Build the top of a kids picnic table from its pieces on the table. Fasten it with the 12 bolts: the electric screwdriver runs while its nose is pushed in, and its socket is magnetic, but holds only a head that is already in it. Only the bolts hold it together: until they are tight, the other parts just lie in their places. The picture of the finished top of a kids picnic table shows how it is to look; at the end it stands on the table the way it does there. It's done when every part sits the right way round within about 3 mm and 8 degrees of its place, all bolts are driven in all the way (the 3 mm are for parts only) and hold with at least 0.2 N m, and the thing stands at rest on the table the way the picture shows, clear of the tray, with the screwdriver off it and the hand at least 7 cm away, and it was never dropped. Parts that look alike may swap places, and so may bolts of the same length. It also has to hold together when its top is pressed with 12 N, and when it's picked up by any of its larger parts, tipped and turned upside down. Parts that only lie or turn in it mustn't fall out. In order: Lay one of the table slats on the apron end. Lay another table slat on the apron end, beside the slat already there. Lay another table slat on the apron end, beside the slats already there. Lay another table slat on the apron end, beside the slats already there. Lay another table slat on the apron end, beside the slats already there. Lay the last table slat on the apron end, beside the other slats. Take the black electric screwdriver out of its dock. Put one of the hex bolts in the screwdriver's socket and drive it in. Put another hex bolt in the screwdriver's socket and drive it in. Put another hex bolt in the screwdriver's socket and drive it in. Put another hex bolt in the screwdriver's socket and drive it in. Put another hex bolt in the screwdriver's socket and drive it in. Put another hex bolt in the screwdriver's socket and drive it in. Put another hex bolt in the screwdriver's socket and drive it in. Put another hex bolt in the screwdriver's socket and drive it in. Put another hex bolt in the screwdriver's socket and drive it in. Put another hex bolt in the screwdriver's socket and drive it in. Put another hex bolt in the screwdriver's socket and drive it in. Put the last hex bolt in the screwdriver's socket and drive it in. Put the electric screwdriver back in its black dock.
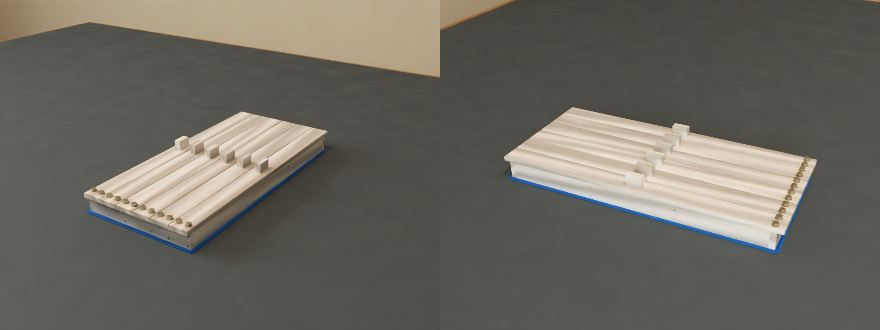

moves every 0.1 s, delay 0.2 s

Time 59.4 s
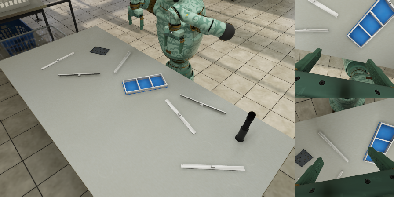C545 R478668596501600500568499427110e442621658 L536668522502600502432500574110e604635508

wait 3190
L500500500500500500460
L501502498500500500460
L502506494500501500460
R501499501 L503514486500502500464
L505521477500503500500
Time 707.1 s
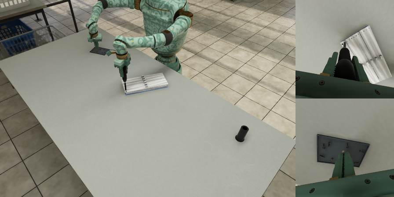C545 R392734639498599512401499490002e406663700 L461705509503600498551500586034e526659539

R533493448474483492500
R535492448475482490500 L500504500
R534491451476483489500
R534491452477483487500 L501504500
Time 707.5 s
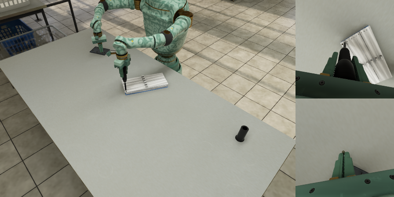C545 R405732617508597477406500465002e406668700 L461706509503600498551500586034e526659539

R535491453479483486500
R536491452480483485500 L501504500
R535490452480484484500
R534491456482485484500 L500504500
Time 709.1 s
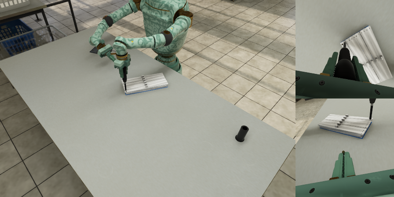C545 R438723572569549447439499421002e415690672 L461707509503600498551500586034e526660539

hold
L501505500
hold
hold
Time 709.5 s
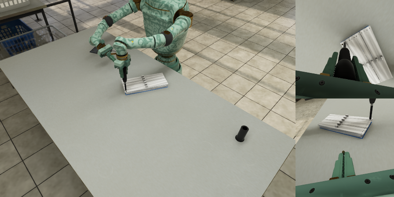C545 R438723572569549447439499421002e415690672 L461707509503600498551500586034e526660539

hold
hold
hold
hold
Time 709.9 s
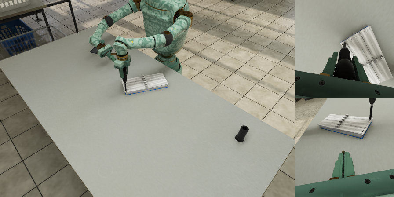C545 R438723572569549447439499421002e415690672 L461707509503600498551501586034e526660539

hold
hold
hold
hold
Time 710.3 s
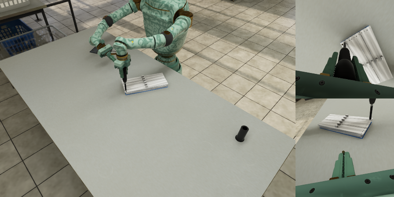C545 R438723572569549447439499421002e415690672 L461707509503600498551501586034e526660539

hold
hold
hold
hold
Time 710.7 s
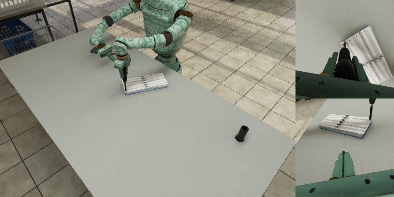C545 R438723572569549447439499421002e415690672 L461707509503600498551500586034e526660539

hold
hold
hold
hold
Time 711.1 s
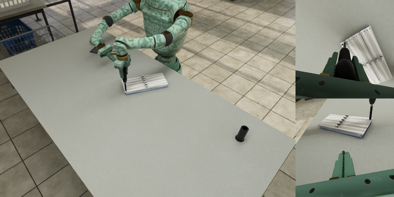C545 R438723572569549447439499421002e415690672 L461707509503600498550500587034e526660539

hold
hold
hold
hold
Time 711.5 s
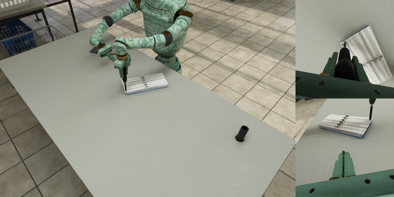C545 R438723572569549447439499421002e415690672 L461707509503600498551500586034e526660539

hold
L501502500
L501500500500498500500
L501498500500497500500
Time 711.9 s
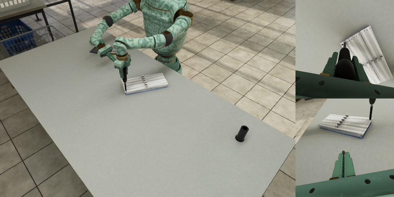C545 R438723572569549447439499421002e415690672 L461707509503600498551501586034e526660539

L501497500500496500500
L501497500
L501496501
L501493501
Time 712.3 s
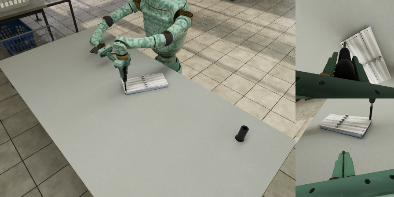C545 R438723572569549447439500421002e415690672 L461706509503600498547500588034e526660539

L501491500
R501500501 L500490500
L499489500
L500486501
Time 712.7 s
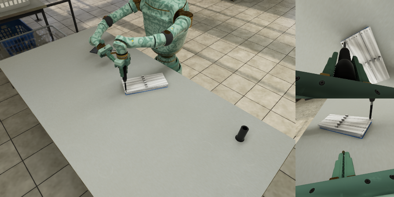C545 R438723572569549447439499421002e415690672 L461704508503600498547500589034e526659539

L501483501
L501487501
L500493501
hold
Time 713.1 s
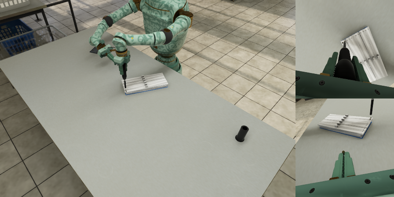C545 R438723572569549447439500421002e415690672 L461699508503600498547501588034e525656539

hold
hold
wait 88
L500495503500499500500
L499492507
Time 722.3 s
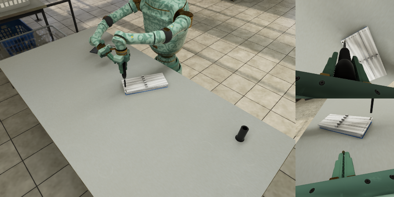C545 R438723572569549447439500421002e415690672 L461698508503600498547500588034e525655539

L496489515500498500500
L492488523500497500500
L488486533500496500500
L486485540500495500500
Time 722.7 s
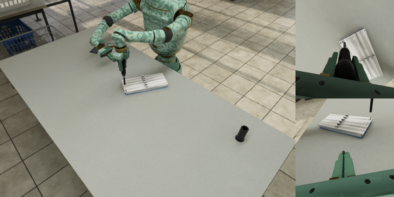C545 R438723572569549447439500421002e415690672 L459695514503600498544501590034e525653540

L486485544500495500500
L486486546501495500500e492485508
L486487545501495500500
L486487545500494500500
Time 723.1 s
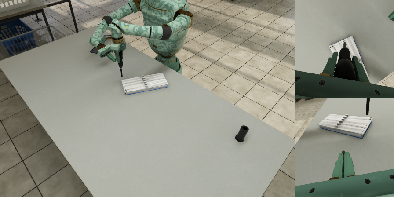C545 R438723572569549447439500421002e415690672 L453690529503600498538501593034e524650541

L484488545500494500500
L482488545500495500500
L483488546500495500500
L485488546501495500500
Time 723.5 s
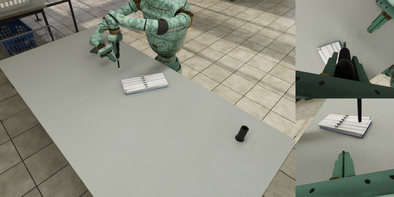C545 R438723572569549447439500421002e416689672 L447685548503600498530501595034e519644546

L487490543501495500500
L489492537500495500500
L492497527
L495501515500498500500
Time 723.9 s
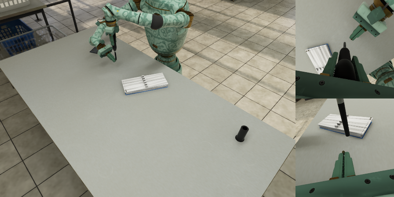C545 R438723572569549447439500421002e416689672 L440681567503600499523500597034e511639554

L498503506
L500503502
hold
L501499500
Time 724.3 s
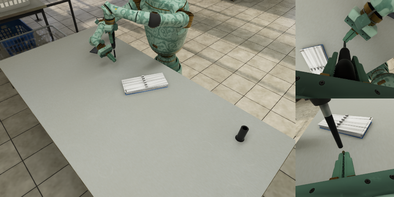C545 R438723572569549447439500421002e416689672 L438683573504600499520500598034e508639558

hold
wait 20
L501499501
L500502500
L500505500
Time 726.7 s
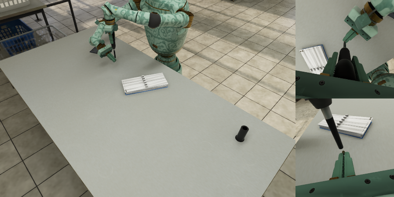C545 R438723572569549447439500421002e416689672 L438683573504600499520500598034e508639558

L500505500
L500504500
L501502501
L501501501
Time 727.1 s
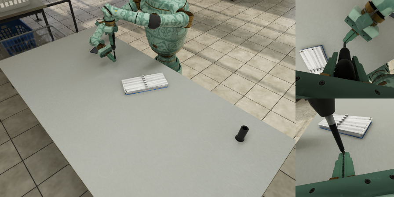C545 R438723572569549447439500421002e416689672 L438685573504600499520500598034e508640557

L501501500
L501501500
L501500501
L501500501
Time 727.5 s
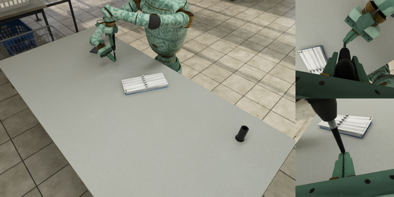C545 R438723572569549447439500421002e416689672 L438686573504600499520500598034e508641557

L501500501
L501500501
hold
hold
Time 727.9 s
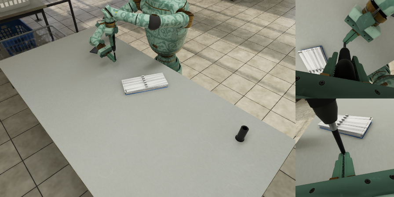C545 R438723572569549447439500421002e416689672 L438687573503600499520500598034e508641557

R500498500
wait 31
R501499501499500500514
R501499501499500500507
hold
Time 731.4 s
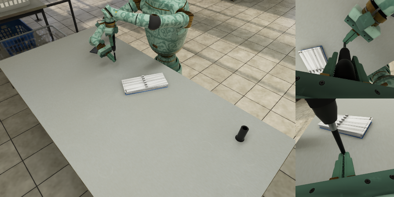C545 R438723572569549447439499421012e416689672 L438687573503600499520501598034e508641557

hold
R499499501 L501497500
R497498503 L501495500
R493497507501501502500 L502494497
R488497514503503504500 L504494491
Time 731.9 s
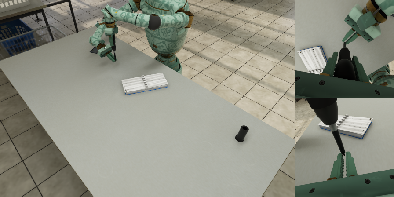C545 R438723573569549446439499421008e415689672 L438687573504600499520500598034e508641557

R483499523506505507500 L507495482
R480502530509507510500 L511498471
R477505537513510513500 L514503462
R474508543516512516500 L516508456
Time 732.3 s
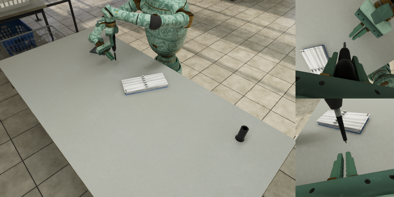C545 R432723580562557446435499424008e411685682 L440685567504600499520500598034e511641553

R473510547519513517500 L518509454
R472510549521514517500 L519508454
R472510549521514516500 L520507452
R472510548521513514500 L520509450
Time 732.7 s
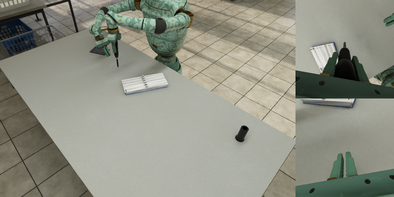C545 R422726596540578452424499435008e408677693 L446689551504600499520500598034e517644547

R472510548522513513500 L519509449
R472509550523513512500 L517509451
R473508552524514511500 L515508457
R475508553525514511500 L513510465
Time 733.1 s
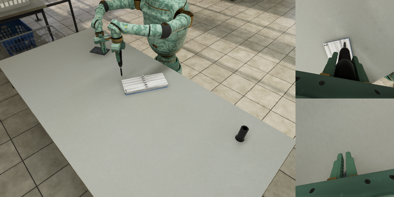C545 R408731619512597477411499454008e407667704 L455693526504600499520500598034e525650541

R477508552526514509500 L509511475
R478507550525513507500 L506513485
R481507544522511506500 L503510494
R486509534517509505500 L502506499
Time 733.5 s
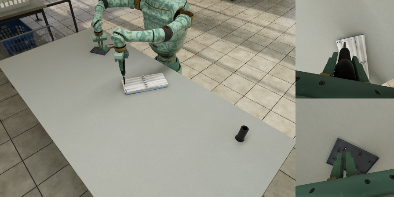C545 R399734639498600506404500471008e406663705 L459698513504600499520500598034e525653540

R492511522511506503500 L500502501
R497512510 L500500501
R500511503502500500500
R501508500501500500500
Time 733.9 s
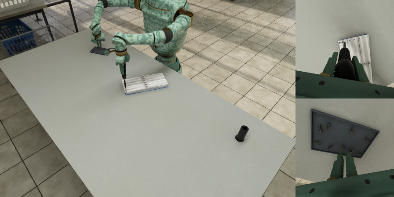C545 R393738653494595530401499484008e406662703 L460702511504600499520500598034e526655539

R501504500
hold
R501500501
hold
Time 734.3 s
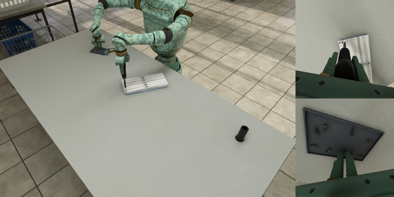C545 R393742654494594533401499485008e406664702 L460702511504600499520500598034e526655539

hold
hold
hold
hold
hold
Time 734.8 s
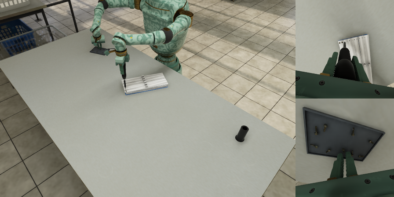C545 R393742654494594532401499484008e406664702 L460702511504600499520500598034e526655539

hold
hold
hold
hold
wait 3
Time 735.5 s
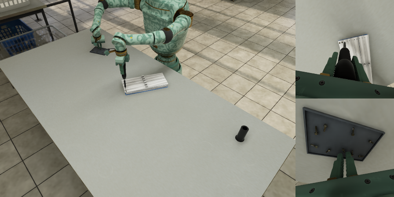C545 R393742654494594532401499484008e406664702 L460702511504600499520500598034e526655539

hold
hold
hold
hold
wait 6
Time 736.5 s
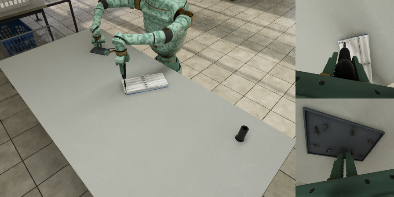C545 R393742654494594532401499484008e406664702 L460702511504600499520500598034e526655539

hold
hold
hold
hold
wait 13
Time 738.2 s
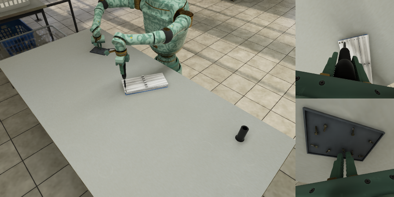C545 R393742654494594532401499484008e406664702 L460702511504600499520500598034e526655539

hold
hold
hold
hold
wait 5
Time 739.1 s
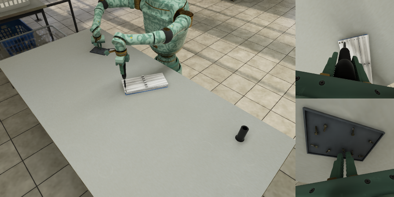C545 R393742654494594532401499484008e406664702 L460702511504600499520500598034e526655539

hold
hold
hold
hold
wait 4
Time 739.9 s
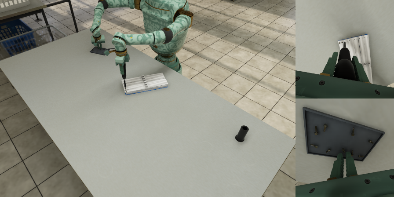C545 R393742654494594532401499484008e406664702 L460702511504600499520500598034e526655539

hold
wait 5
R501500500 L500499501
R501501500 L500501500
R500502500
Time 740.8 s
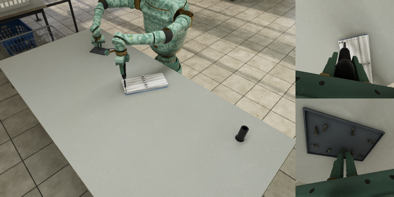C545 R393742654494594532401499484008e406664702 L460702511504600499520500598034e526655539

R500503500 L501501501
R501502500 L501501501
R501501500 L501501501
R501501500 L501500501
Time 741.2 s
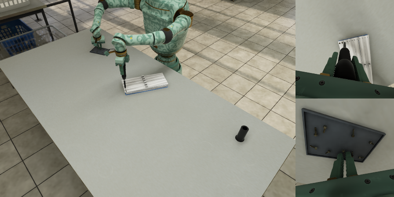C545 R393743654494594532401499485008e406665702 L460703512504600499520500598034e526656539

L501500501
hold
hold
R500500500500500500503
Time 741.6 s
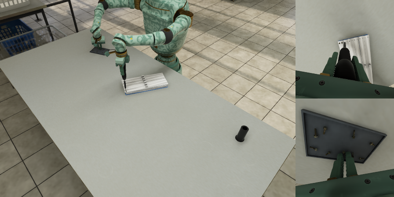C545 R393744654494594532401499485008e406665701 L460704512504600499520500598034e526656539

R500500500500500500503
R500500500500500500503
R501500501500500500496
hold
